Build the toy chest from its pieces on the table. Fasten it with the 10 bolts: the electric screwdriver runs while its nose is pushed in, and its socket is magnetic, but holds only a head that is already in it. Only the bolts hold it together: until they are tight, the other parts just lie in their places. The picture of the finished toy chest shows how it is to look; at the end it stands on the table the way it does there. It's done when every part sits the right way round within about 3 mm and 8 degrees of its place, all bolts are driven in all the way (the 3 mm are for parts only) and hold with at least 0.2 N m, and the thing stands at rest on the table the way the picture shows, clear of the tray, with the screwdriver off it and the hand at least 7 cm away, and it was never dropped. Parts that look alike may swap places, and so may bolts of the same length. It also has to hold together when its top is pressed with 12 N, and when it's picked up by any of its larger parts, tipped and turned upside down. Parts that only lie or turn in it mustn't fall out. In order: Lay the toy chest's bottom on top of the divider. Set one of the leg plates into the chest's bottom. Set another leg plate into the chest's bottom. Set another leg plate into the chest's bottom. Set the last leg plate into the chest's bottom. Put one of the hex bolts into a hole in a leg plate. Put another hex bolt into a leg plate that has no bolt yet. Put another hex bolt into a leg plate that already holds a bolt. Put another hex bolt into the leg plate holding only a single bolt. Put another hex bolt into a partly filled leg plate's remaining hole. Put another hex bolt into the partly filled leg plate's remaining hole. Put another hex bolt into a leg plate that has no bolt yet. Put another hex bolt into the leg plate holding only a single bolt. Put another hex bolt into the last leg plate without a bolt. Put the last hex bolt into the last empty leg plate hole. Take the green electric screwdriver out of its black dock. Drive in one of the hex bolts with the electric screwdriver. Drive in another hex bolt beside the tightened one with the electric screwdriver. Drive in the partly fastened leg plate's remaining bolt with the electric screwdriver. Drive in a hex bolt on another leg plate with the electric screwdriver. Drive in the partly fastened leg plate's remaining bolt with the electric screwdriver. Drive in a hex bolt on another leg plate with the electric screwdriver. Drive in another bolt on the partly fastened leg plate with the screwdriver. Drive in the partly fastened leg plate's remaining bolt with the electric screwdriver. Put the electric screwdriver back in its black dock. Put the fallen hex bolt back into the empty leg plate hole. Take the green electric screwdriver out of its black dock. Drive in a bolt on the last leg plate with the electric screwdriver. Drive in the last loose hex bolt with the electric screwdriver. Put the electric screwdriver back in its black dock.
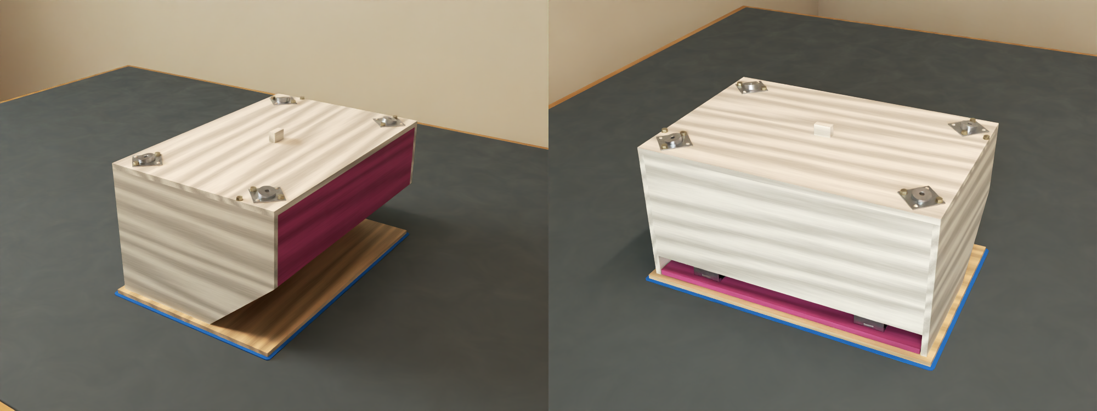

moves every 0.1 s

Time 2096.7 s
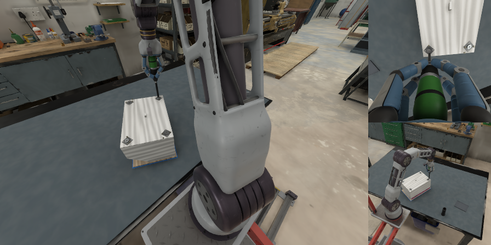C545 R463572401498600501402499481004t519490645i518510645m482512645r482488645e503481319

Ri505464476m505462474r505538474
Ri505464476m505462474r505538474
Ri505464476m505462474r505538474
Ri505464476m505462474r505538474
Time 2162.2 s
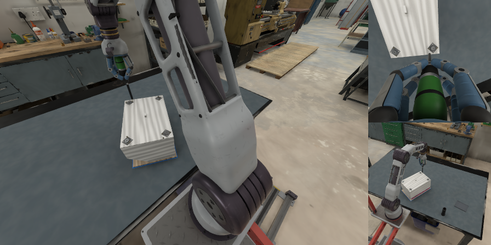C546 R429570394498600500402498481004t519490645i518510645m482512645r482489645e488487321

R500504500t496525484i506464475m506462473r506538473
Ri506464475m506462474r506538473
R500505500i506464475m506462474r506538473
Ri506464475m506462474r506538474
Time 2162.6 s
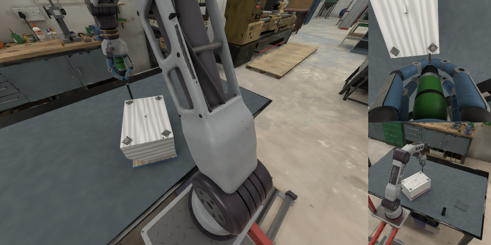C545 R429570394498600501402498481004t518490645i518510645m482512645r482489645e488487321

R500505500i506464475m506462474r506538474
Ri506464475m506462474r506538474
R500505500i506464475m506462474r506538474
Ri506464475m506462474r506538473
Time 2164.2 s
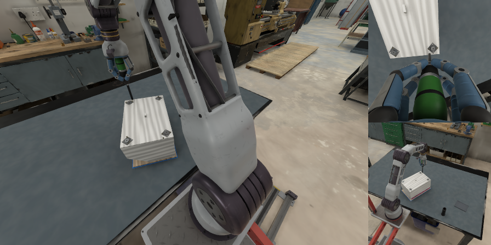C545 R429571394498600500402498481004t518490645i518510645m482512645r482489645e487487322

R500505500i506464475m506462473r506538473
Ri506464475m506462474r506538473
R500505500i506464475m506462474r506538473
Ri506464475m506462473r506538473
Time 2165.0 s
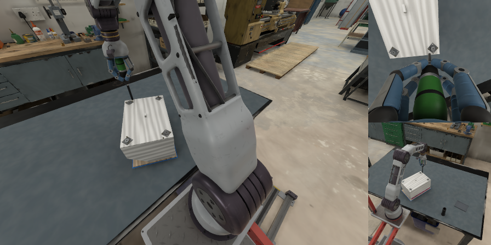C545 R429571394498600500402498481004t518490645i518510645m482512645r482489645e487487322

R500505500i506464475m506462474r506538474
Ri506464475m506462473r506538473
R500506500i506464475m506462473r506538473
Ri506464475m506462473r506538473
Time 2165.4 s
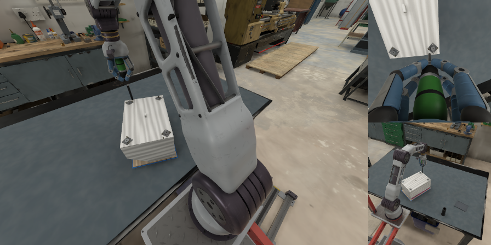C545 R429572394498600500402498481004t518490645i518510645m482512645r482489645e487487322

R500505500i506464475m506462474r506538473
Ri506464475m506462474r506538473
R500505500i506464475m506462474r506538473
Ri506464475m506462473r506538473
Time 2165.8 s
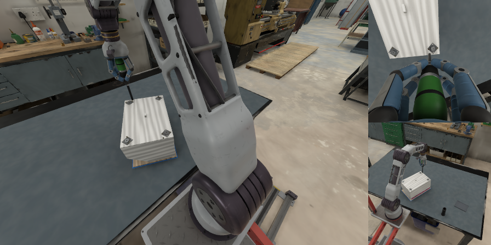C545 R429572394498600500402498481004t518490645i518510645m482512645r482489645e487488322

R500505500i506464475m506462473r506538473
R500506500i506464475m506462474r506538473
Ri506464475m506462474r506538473
R500505500i506464475m506462474r506538473
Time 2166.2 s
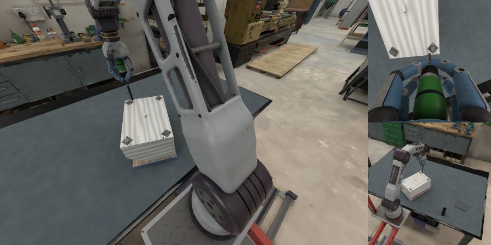C545 R429572394498600500402498481004t518490645i518510645m482512645r482489645e487488322

Ri506464475m506462473r506538473
Ri506465475m506462473r506538473
Ri506464475m506462473r506538473
Ri506464476m506462474r506538474
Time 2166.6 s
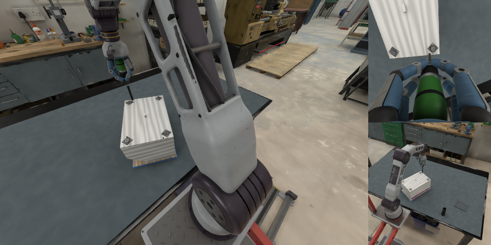C545 R429572394498600500402498480004t518490645i518510645m482512645r482489645e487488322

Ri506464476m506462474r506538474
Ri506464475m506462473r505538473
Ri506464475m506462473r505538473
Ri506464475m506462473r505538473
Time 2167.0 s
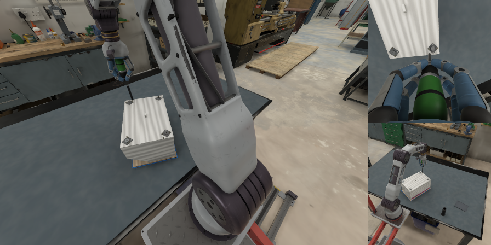C545 R429572394498600500402498481004t518490645i518510645m482512645r482489645e487488322

Ri506464476m506462474r505538474
Ri506464476m506462474r505538474
Ri506464475m506462473r505538473
Ri506464475m506462473r505538473
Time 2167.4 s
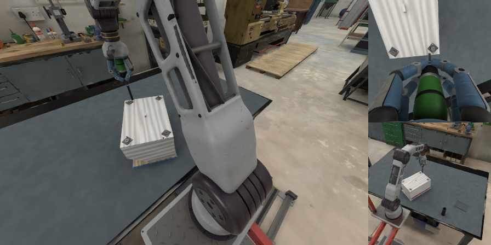C545 R429572394498600500402498481004t518490645i518510645m482512645r482489645e487488322

Ri506464475m505462473r505538473
Ri506464476m505462474r505538474
Ri506464476m505462474r505538474
Ri506464475m505462473r505538473
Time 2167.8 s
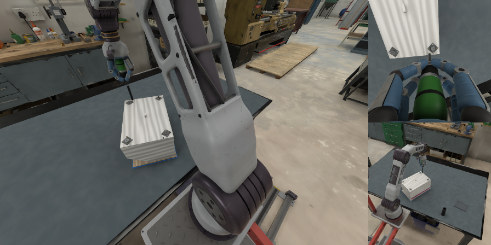C545 R429572394498600500402498481004t518490645i518510645m482512645r482489645e487488322

Ri506464475m505462473r505538473
Ri506464475m505462473r505538473
R500503500i506464476m505462474r505538474
R500500500i505464476m505462474r505538474
R500497500i505464475m505462473r505538473
R501493499i505464475m505462473r505538473
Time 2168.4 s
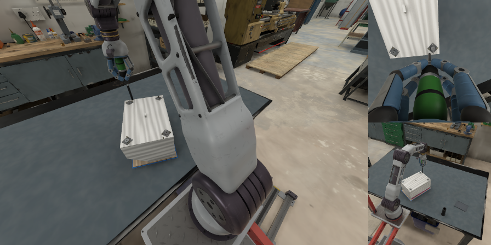C546 R429571394498600500402499481004t518490645i518510645m482512645r482489645e487487322

R501490498i505464475m505462473r505538473
R502486496i505464475m505462473r505538473
R501487495i505464475m505462473r505538473
R501491495i505464475m505462473r505538473
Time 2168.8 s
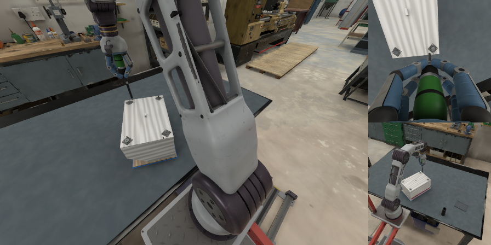C546 R430567392498600500402499481004t518490645i518510645m482512645r482489645e489486320

R501494496i505464475m505462473r505538473
R501496498i505464475m505462473r505538473
Ri505464475m505462473r505538473
Ri505464475m505462473r505538473
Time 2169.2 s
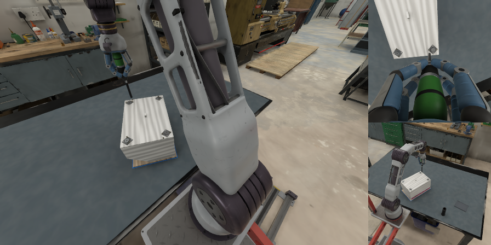C546 R430565391499600500402499481004t518490645i518510645m482512645r482489645e489485319

Ri505464475m505462473r505538473
Ri505464475m505462473r505538473
Ri505464475m505462473r505538473
Ri505464475m505462473r505538473
Ri505464475m505462473r505538473
Ri505464475m505462473r505538473
Ri505464475m505462473r505538473
Ri505464475m505462473r505538473
Ri505464475m505462473r505538473
Ri505464475m505462473r505538473
Rt497526485i505464475m505462474r505538473
Ri505464475m505462474r505538473
Ri505464475m505462473r505538473
Ri505464475m505462473r505538473
Ri505464475m505462473r505538473
Ri505464475m505462473r505538473
Ri505464475m505462473r505538473
Ri505464475m505462473r505538473
Ri505464475m505462473r505538473
Ri505464475m505462473r505538473
Ri505464475m505462473r505538473
Ri505464475m505462473r505538473
Ri505464475m505462473r505538473
Ri505464475m505462473r505538473
Ri505464475m505462473r505538473
Ri505464475m505462473r505538473
Ri505464475m505462473r505538473
Ri505464475m505462473r505538473
Ri505464475m505462473r505538473
Ri505464475m505462473r505538473
Ri505464475m505462473r505538473
Ri505464475m505462473r505538473
Ri505464475m505462473r505538473
Ri505464475m505462473r505538473
Ri505464475m505462473r505538473
Ri505464475m505462473r505538473
Ri505464475m505462473r505538473
Ri505464475m505462473r505538473
Ri505464475m505462473r505538473
Ri505464475m505462473r505538473
Ri505464475m505462473r505538473
Ri505464475m505462473r505538473
Ri505464475m505462473r505538473
Ri505464475m505462473r505538473
Ri505464475m505462473r505538473
Ri505464475m505462473r505538473
Ri505464475m505462473r505538473
Ri505464475m505462473r505538473
Ri505464475m505462473r505538473
Ri505464475m505462473r505538473
Ri505464475m505462473r505538473
Ri505464475m505462473r505538473
Ri505464475m505462473r505538473
Ri505464475m505462473r505538473
Ri505464475m505462473r505538473
Ri505464475m505462473r505538473
Ri505464475m505462473r505538473
Ri505464475m505462473r505538473
Ri505464475m505462473r505538473
Ri505464475m505462473r505538473
Ri505464475m505462473r505538473
Ri505464475m505462473r505538473
Ri505464475m505462473r505538473
Ri505464475m505462473r505538473
Ri505464475m505462473r505538473
Ri505464475m505462473r505538473
Ri505464475m505462473r505538473
Ri505464475m505462473r505538473
Ri505464475m505462473r505538473
Ri505464475m505462473r505538473
Ri505464475m505462473r505538473
Ri505464475m505462473r505538473
Ri505464475m505462473r505538473
Ri505464475m505462473r505538473
Ri505464475m505462473r505538473
Ri505464475m505462473r505538473
Ri505464475m505462473r505538473
Ri505464475m505462473r505538473
Ri505464475m505462473r505538473
Ri505464475m505462473r505538473
Ri505464475m505462473r505538473
Ri505464475m505462473r505538473
Ri505464475m505462473r505538473
Ri505464475m505462473r505538473
Ri505464475m505462473r505538473
Ri505464475m505462473r505538473
Ri505464475m505462473r505538473
Ri505464475m505462473r505538473
Ri505464475m505462473r505538473
Ri505464475m505462473r505538473
Ri505464475m505462473r505538473
Ri505464475m505462473r505538473
Ri505464475m505462473r505538473
R500499499i505464475m505462473r505538473
R501500498i505464475m505462474r505538473
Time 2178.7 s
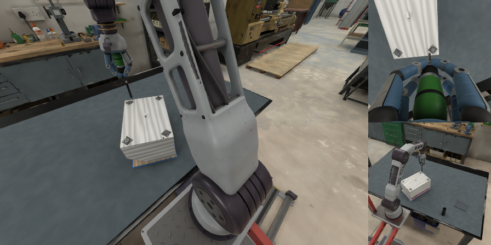C546 R430566391499600500402499481004t519490645i518510645m482512645r482489645e489485319

R501500495i505464475m505462474r505538473
R501501493i505464475m505462473r505538473
R501502493500500499500i505464475m505462473r505538473
R501503495i505464475m505462473r505538473
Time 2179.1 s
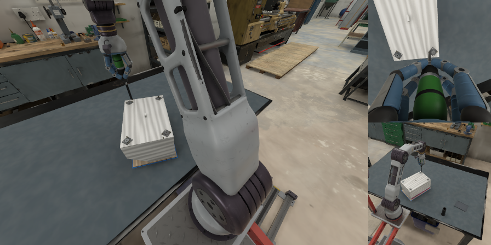C546 R430567389499600500402499481004t519490645i518510645m482512645r482489645e490485318

R501502497i505464475m505462474r505538473
Ri505464475m505462474r505538473
R500500499i505464475m505462473r505538473
Ri505464475m505462473r505538473
Ri505464475m505462473r505538473
Ri505464475m505462474r505538473
Ri505464475m505462474r505538473
Ri505464475m505462473r505538473
Ri505464475m505462473r505538473
Ri505464475m505462473r505538473
Ri505464475m505462474r505538473
Ri505464475m505462474r505538473
Ri505464475m505462473r505538473
Ri505464475m505462473r505538473
Ri505464475m505462473r505538473
Ri505464475m505462473r505538473
Ri505464475m505462474r505538473
Ri505464475m505462474r505538473
Ri505464475m505462473r505538473
Ri505464475m505462473r505538473
Ri505464475m505462473r505538473
Ri505464475m505462473r505538473
Ri505464475m505462473r505538473
Ri505464475m505462473r505538473
Ri505464475m505462474r505538473
Ri505464475m505462474r505538473
Ri505464475m505462473r505538473
Ri505464475m505462473r505538473
Ri505464475m505462473r505538473
Ri505464475m505462473r505538473
Ri505464475m505462473r505538473
Ri505464475m505462473r505538473
Ri505464475m505462473r505538473
Ri505464475m505462473r505538473
Ri505464475m505462473r505538473
Ri505464475m505462473r505538473
Ri505464475m505462473r505538473
Ri505464475m505462473r505538473
Ri505464475m505462473r505538473
Ri505464475m505462473r505538473
Ri505464475m505462474r505538473
Ri505464475m505462474r505538473
Ri505464475m505462473r505538473
Ri505464475m505462473r505538473
Ri505464475m505462473r505538473
Ri505464475m505462473r505538473
Ri505464475m505462473r505538473
Ri505464475m505462473r505538473
R500501500i505464475m505462473r505538473
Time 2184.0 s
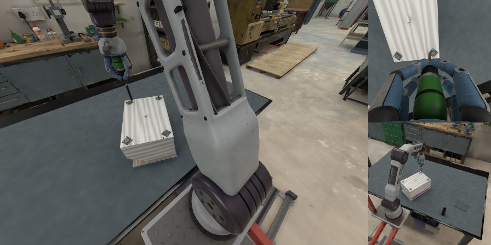C546 R430567388499600500402499481004t519490645i518510645m482512645r482489645e490484317

R500503500i505464475m505462473r505538473
R500505500i505464475m505462473r505538473
R500505500i505464475m505462473r505538473
R500506500i505464475m505462473r505538473
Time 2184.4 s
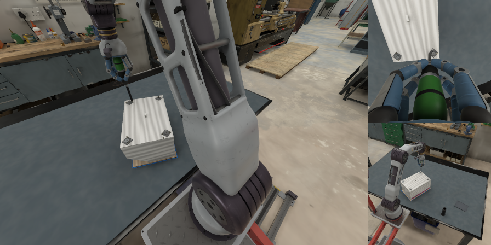C546 R430569388499600501402499481004t519490645i518510645m482512645r482489645e489484317

R500507500i505464476m505462474r505538473
Ri505464476m505462474r505538473
Ri505464475m505462473r505538473
Ri505464475m505462473r505538473
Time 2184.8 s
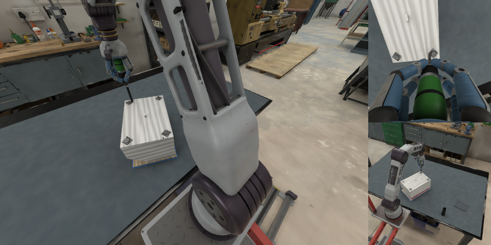C546 R430570388499600501402499481004t519490645i518510645m482512645r482489645e489485318

R500504500i505464475m505462473r505538473
R500505500i505464475m505462474r505538473
Ri505464476m505462474r505538473
R500505500i505464476m505462474r505538473
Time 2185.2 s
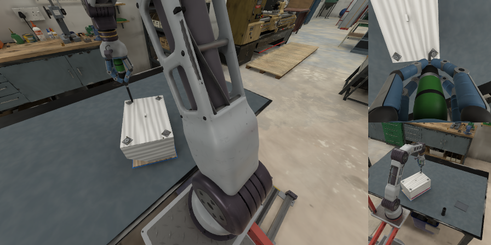C545 R430570388499600500402499481004t519490645i518510645m482512645r482489645e489485318

Ri505464475m505462473r505538473
Ri505464475m505462473r505538473
R501505500i505464476m505462474r505538473
Ri505464476m505462474r505538473
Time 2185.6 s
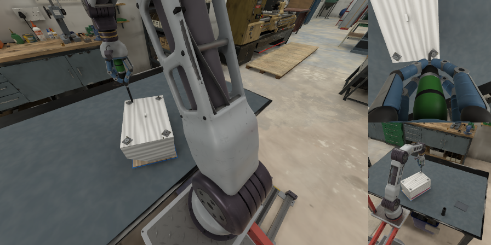C545 R430571388499600500402499481004t519490645i518510645m482512645r482489645e489485318

R500505500i505464475m505462473r505538473
R500505500i505464475m505462473r505538473
Ri505464475m505462473r505538473
R500505500i505464476m505462474r505538473
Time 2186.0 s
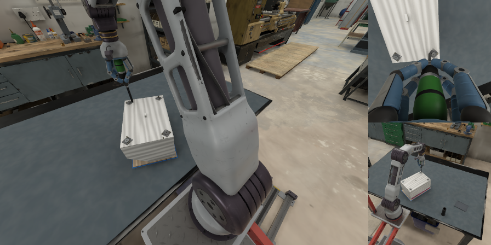C545 R430571388499600500402499481004t519490645i518510645m482512645r482489645e489485318

Ri505464476m505462474r505538473
R500506500i505464475m505462473r505538473
Ri505464475m505462473r505538473
Ri505464476m505462474r505538473
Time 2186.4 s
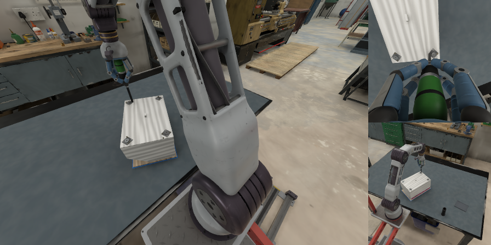C545 R430571388499600500402499481004t519490645i518510645m482512645r482489645e489485318

Ri505464476m505462474r505538473
Ri505464476m505462474r505538473
Ri505464475m505462473r505538473
Ri505464475m505462473r505538473
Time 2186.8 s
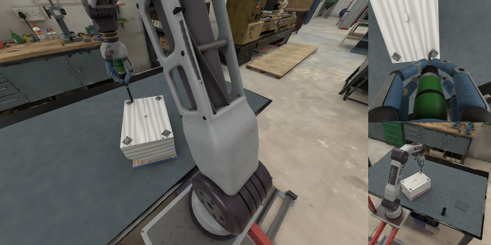C545 R430571388499600500402499481004t519490645i518510645m482512645r482489645e489485318

R500506500i505464476m505462474r505538473
Ri505464476m505462474r505538473
Ri505464476m505462474r505538473
Ri505464475m505462473r505538473
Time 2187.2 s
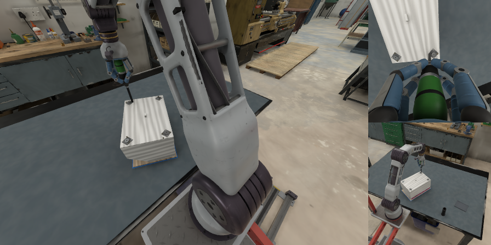C545 R430571388499600500402499481004t519490645i518510645m482512645r482489645e489485318

Ri505464475m505462473r505538473
Ri505464476m505462474r505538473
Ri505464476m505462474r505538473
Ri505464476m505462474r505538473
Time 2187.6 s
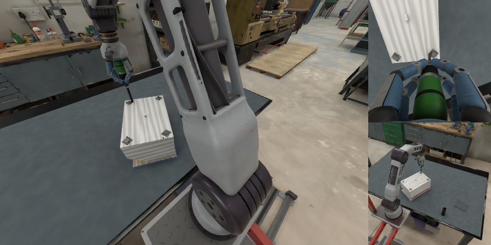C545 R430571388499600500402499481004t519490645i518510645m482512645r482489645e489485318

R500506500t497526484i505464475m505462473r505538473
Ri505464475m505462473r505538473
Ri505464476m505462474r505538473
Ri505464476m505462474r505538473
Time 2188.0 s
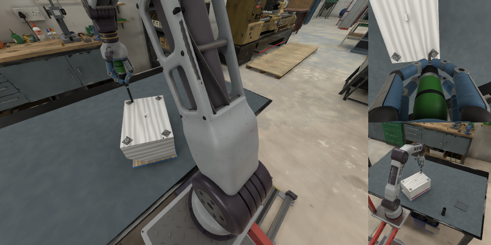C545 R430571388499600500402499481004t519490645i518510645m482512645r482489645e489485318

Ri505464476m505462474r505538473
Ri505464475m505462473r505538473
R500506500i505464475m505462473r505538473
Ri505464476m505462474r505538473
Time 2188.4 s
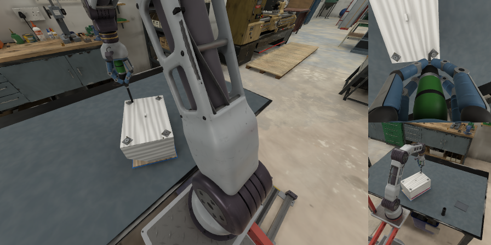C545 R430572388499600500402499481004t519490645i518510645m482512645r482489645e489485318

Ri505464476m505462474r505538473
Ri505464476m505462474r505538473
Ri505465476m505462474r505538473
Ri505464475m505462473r505538473
